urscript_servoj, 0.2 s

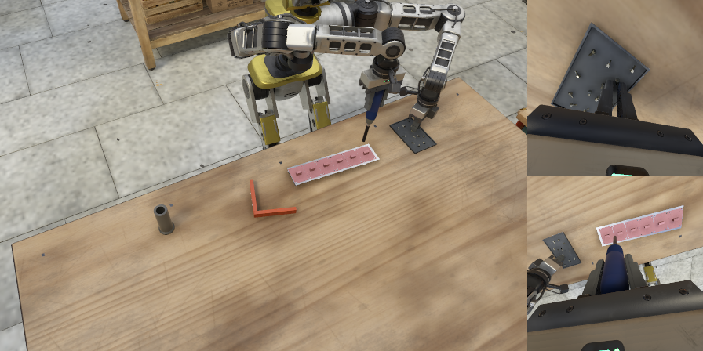R joints 127 -1 -107 68 -50 90 63, 434 53 1022, 0 0 -100, 0 -100 0, 32. L joints 87 72 -99 116 -96 80 -107, 376 315 775, 0 0 -100, -48 88 0, 9. Torso joints 290. Base. Camera 1167 -568 1876, -56 21 -80, 35 94 0
servoj([2.2133, -0.0162, -1.8620, 1.1896, -0.8678, 1.5718, 1.1065]) # right
rq_move(181) # right
servoj([1.5218, 1.2584, -1.7238, 2.0241, -1.6719, 1.3967, -1.8697]) # left
rq_move(234) # left
set_torso([0.290])
set_base([0.000, 0.000, 0.0000])

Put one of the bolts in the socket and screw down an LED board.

servoj([2.2146, -0.0163, -1.8611, 1.1885, -0.8671, 1.5736, 1.1063]) # right
rq_move(255) # right
servoj([1.5214, 1.2618, -1.7240, 2.0275, -1.6728, 1.3965, -1.8696]) # left
rq_move(255) # left
